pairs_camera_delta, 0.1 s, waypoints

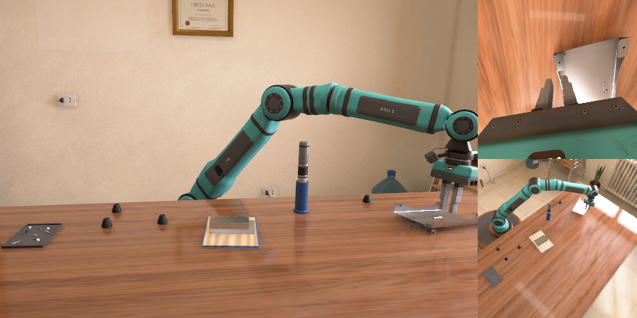R 572 131 1077, -11 98 16, -44 -19 88, 18. Base. Camera 418, 2 -98 -21

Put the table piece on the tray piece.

position x=+1 y=+10 z=+2 rotation rx=+0.0 ry=+0.0 rz=-0.3 grip=-1 | base forward=+0 left=+1 turn_left=+0.0
